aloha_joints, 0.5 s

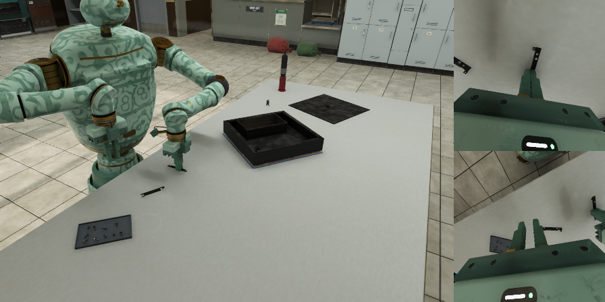R joints 106 53 -94 132 123 -106 112, 400 -198 887, 0 0 -100, 0 100 0, 16. L joints 83 15 -88 96 105 -108 -49, 463 12 773, 0 -1 -100, -26 97 -1, 0. Torso joints 224. Base. Camera 1258 -586 1407, -59 64 -50, 73 68 0
[1.452, 0.260, -1.535, 1.683, 1.834, -1.884, -0.861, 0.00, 1.843, 0.933, -1.641, 2.298, 2.148, -1.849, 1.950, 0.15, 0.224, 0.000, 0.000, 0.000]

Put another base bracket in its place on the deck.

[1.515, 0.267, -1.528, 1.715, 1.914, -1.916, -0.824, 0.00, 1.842, 0.933, -1.641, 2.298, 2.148, -1.849, 1.950, 0.15, 0.224, 0.000, 0.000, 0.000]
